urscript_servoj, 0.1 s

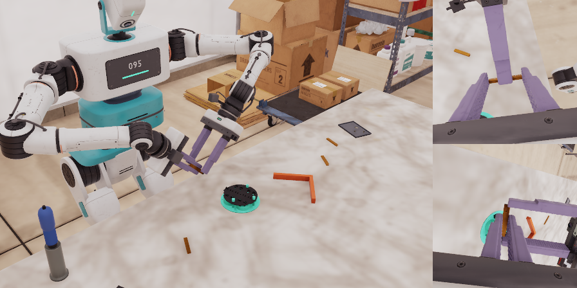R joints 84 44 -90 105 -69 49 -130, 449 -6 126, 0 71 -70, 0 70 71, 10. L joints 97 42 -104 104 120 -44 138, 449 5 133, 0 -68 -73, -100 0 0, 60. Torso joints 288. Base. Camera 1354 -753 911, -63 58 -51, 67 74 1
servoj([1.4606, 0.7654, -1.5681, 1.8292, -1.1973, 0.8540, -2.2653]) # right
rq_move(235) # right
servoj([1.6877, 0.7250, -1.8147, 1.8221, 2.1007, -0.7659, 2.4165]) # left
rq_move(136) # left
set_torso([0.288])
set_base([0.000, 0.000, 0.0000])

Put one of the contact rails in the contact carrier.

rq_move(207) # right
rq_move(148) # left
